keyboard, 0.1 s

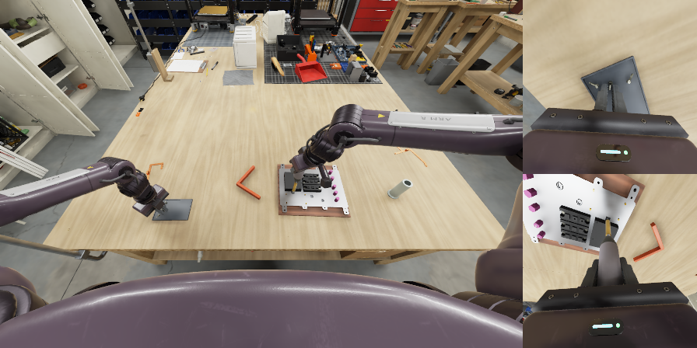R 138 519 385, -15 93 34, -92 0 -38, 36. L -413 692 293, 0 100 0, 46 0 89, 8. Base. Head 0 55. Camera 707, 0 82 57, 100 0 0

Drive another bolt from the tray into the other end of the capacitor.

R> d1 f1 x36 L> f1 q1 x8
